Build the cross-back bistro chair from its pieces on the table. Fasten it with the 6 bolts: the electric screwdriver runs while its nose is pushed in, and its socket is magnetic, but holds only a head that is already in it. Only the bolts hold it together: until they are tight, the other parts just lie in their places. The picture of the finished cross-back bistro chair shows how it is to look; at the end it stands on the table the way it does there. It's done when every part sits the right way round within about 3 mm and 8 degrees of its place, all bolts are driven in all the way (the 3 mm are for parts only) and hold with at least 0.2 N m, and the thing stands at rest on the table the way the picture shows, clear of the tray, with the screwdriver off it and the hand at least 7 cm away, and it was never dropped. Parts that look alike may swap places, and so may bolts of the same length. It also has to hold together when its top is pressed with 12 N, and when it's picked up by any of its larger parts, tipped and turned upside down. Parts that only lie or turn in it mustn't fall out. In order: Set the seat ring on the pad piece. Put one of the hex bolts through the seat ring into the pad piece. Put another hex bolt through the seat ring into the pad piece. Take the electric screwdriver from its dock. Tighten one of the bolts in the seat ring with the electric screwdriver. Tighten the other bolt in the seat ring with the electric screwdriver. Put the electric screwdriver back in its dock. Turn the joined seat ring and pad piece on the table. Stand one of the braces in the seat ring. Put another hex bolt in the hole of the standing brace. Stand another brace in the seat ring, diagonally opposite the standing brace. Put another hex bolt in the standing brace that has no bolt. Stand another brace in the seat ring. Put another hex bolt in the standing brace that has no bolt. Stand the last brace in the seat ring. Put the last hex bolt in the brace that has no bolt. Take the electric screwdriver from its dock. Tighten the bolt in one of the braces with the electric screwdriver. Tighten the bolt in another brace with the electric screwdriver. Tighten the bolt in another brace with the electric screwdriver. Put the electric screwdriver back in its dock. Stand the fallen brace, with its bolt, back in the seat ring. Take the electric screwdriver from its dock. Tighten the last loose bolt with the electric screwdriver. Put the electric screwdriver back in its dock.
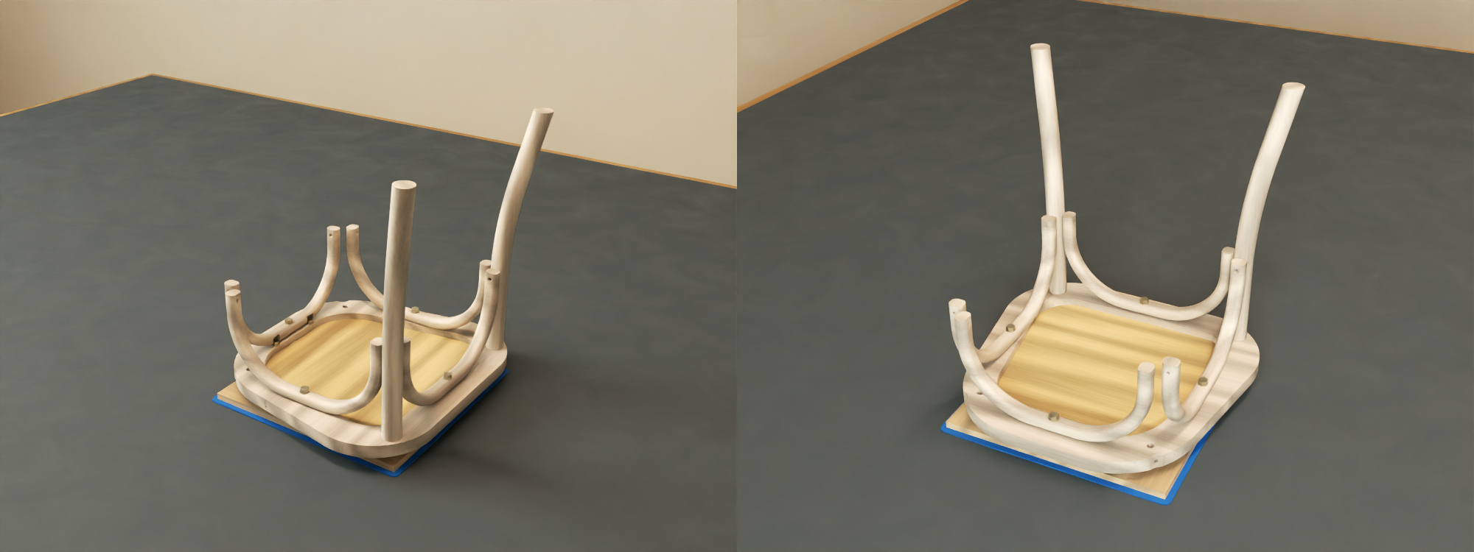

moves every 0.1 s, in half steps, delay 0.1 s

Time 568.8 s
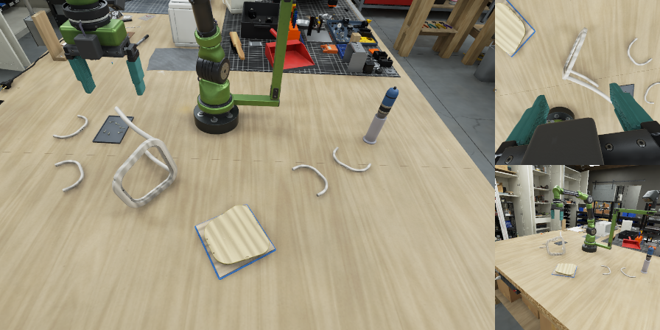C547 R431578370500600500400500501094e464532439

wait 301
R500498500500500500460
R499492503499498498460
R500486504498494497460
R499500510493484493500
R498520515491476489460
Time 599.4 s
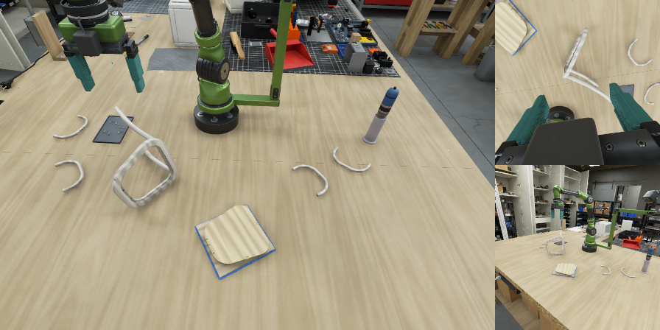C547 R431576370501600499400501499087e464532439

R497532518487472487471
R497536518485472488500
R495534519484472489500
R497534521484470489500
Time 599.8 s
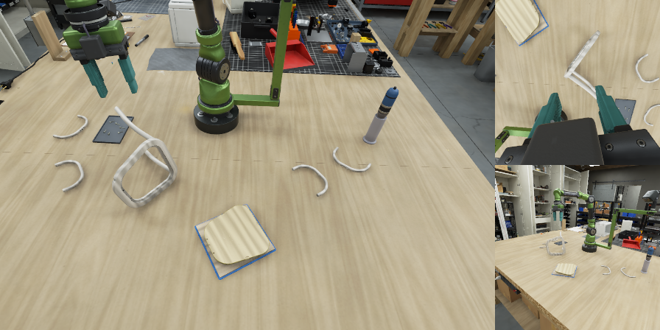C547 R430582374511599492403509479047e466531444

R498532520482470490500
R497532518482472490500
R497532518480472491500
R497534518479472492500
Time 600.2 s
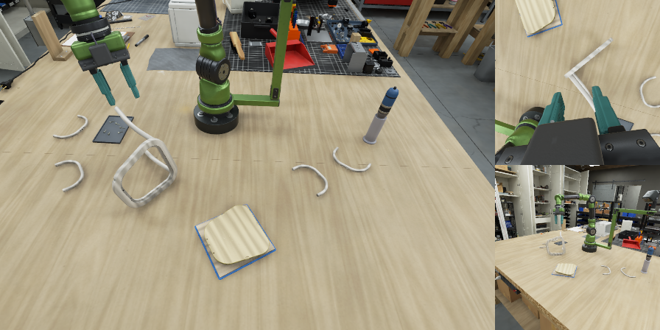C547 R430589378522596482411512456044e467530448

R497534518478472495500
R496534517478474495500
R496532517476474496500
R496532517476474496500
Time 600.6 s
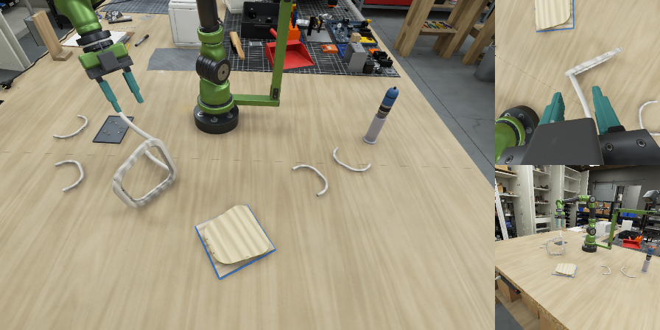C547 R429597382532591472423508437044e467530450

R496532517476476499500
R497534518476478499500
R502540511481482500500
R507548503488488500500
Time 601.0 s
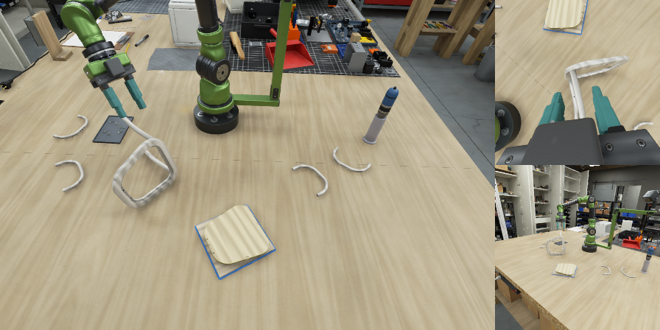C547 R428604386540584462436496424044e466530450

R509542499494494501500
R507530496
R504518495500500500500
R503510498
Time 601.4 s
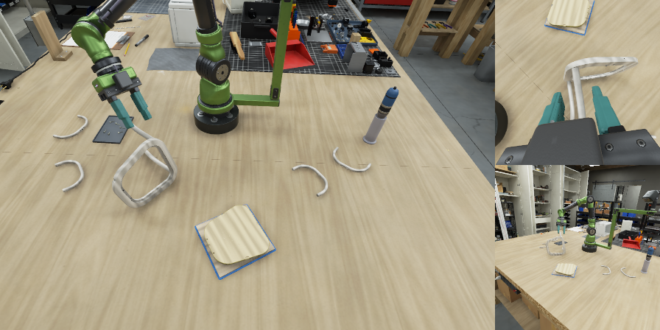C547 R430613386542582460440491421044e464531448

hold
hold
hold
hold
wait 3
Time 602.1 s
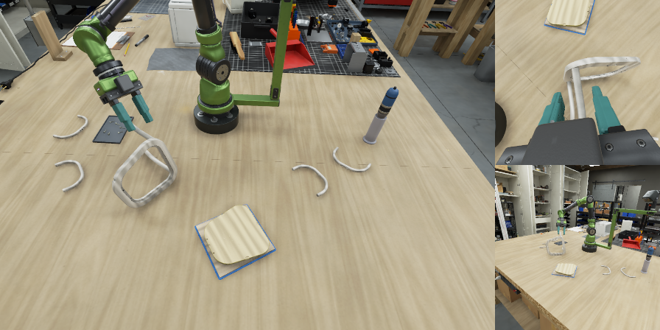C547 R430614385542582460440492421044e463531447

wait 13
R502506496
R505512492
R508518490
R508522490
R508522490
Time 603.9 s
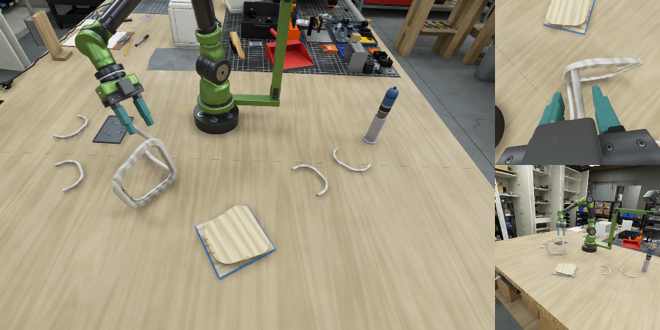C547 R431616384542582460440492420044e463531446

R508520490
R508516490
R506512494
R502508496
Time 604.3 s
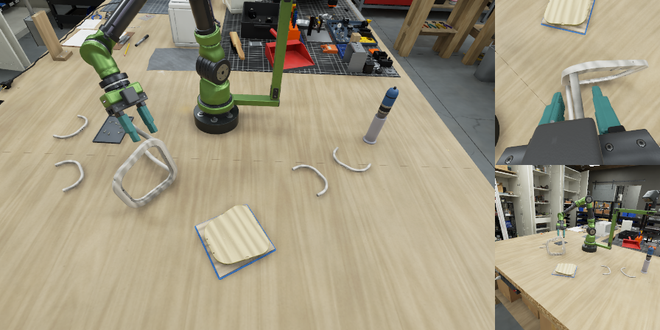C547 R433620382542581460440492420044e461531444

R503506498
hold
hold
R500500500500500500460
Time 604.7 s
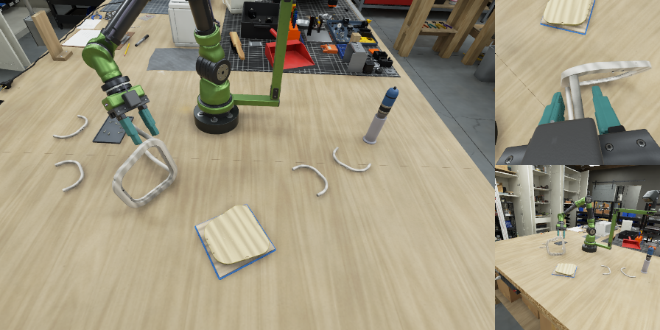C547 R434622381542581460440492420044e461531444

R500500500500500500460
R500500500500500500460
R500500500500500500463
hold
hold
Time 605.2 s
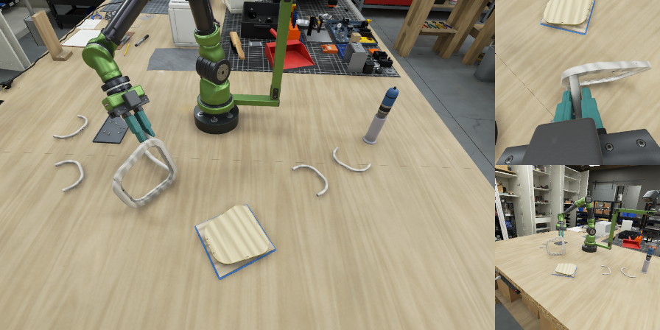C547 R434622381542581460440492420013e461531444

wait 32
R500496500
R498480501
R500460500
R502434499504502500500
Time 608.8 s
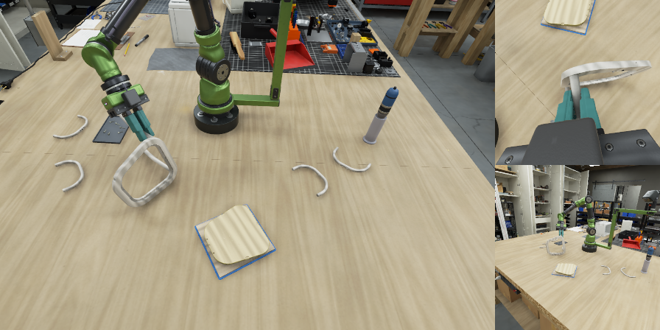C547 R434620381542582460440492420012e462531445

R506414499513502499500
R513414494523502500500
R519428493532502499500
R520450495537504498500
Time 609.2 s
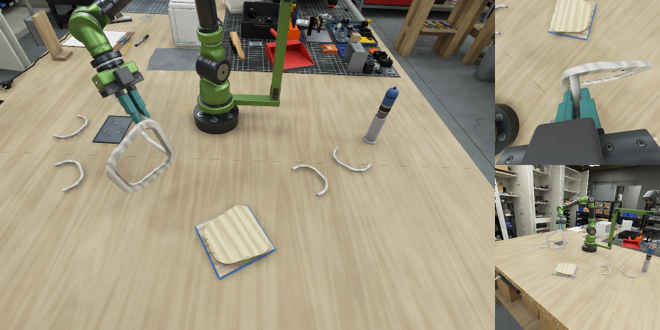C547 R435604381541585468439500421012e466530449

R520472497536504501500
R521488499535504504500
R519496500536504506500
R519500500537506507500
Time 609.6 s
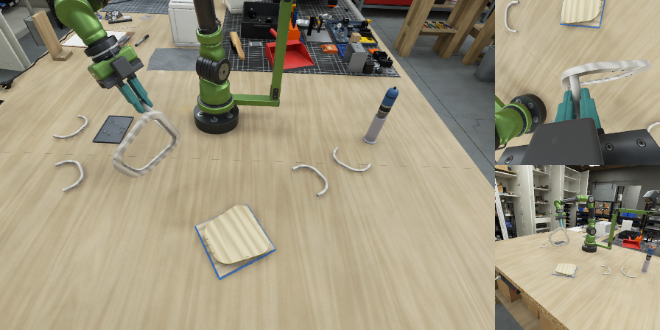C547 R439596380539592492436521426012e465531445

R519500500536506508500
R519500500535504511500
R518500498535506514500
R518500498534506517500
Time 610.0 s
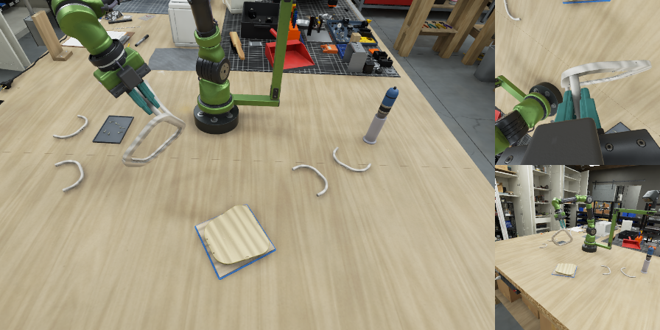C547 R443596381533593516431535437012e463532438

R518500498532504518500
R520498497530504519500
R521498499530504522500
R519498500531504523500
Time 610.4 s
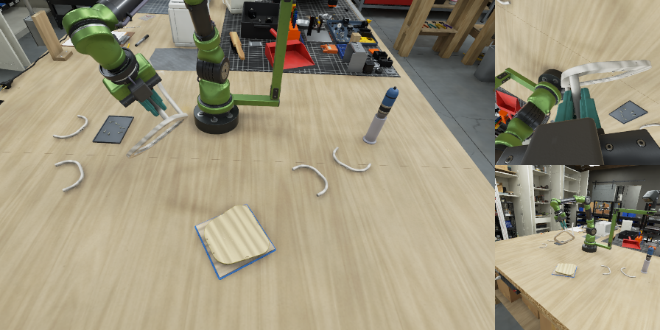C547 R447596380521590538423539449012e463534430

R516496499529504524500
R516496499527504525500
R514498500526502526500
R514500500525500529500
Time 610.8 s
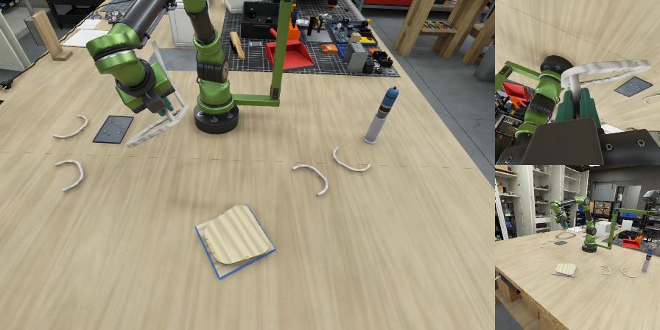C547 R451595380506582557415534460012e464537423

R513504499523500530500
R513524494522500531500
R514550489521500530500
R514576484517500527500
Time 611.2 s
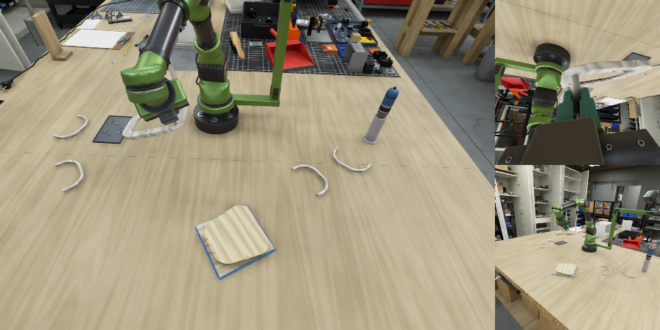C547 R454597379489570570408520465012e468541415

R513594483513498525500
R508600483510498520500
R506602482506500513500e491552444
R505604481505500511500
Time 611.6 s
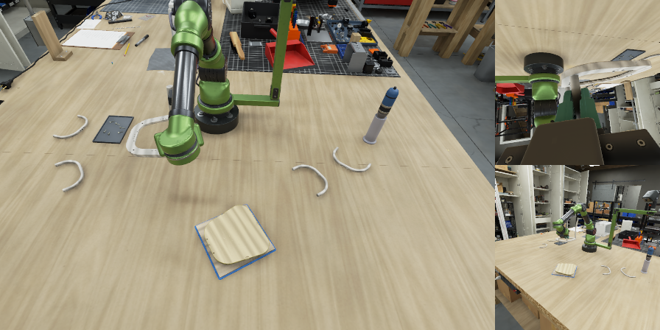C547 R457616376476559577406507466012e470550402

R504602483504498510500
R505590485503498508500
R502576487501500506500
R499560491
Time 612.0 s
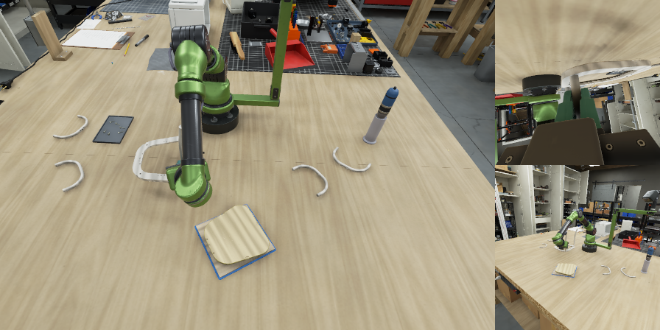C547 R458638372471555579406501465012e469563391

R498546497501500502500
R499532498
R500524500
R499514498
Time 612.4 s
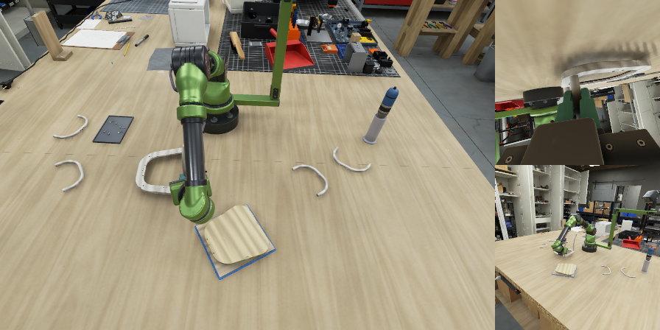C547 R458649371471553579406500465012e469571387

R497508499
hold
R500502500
hold
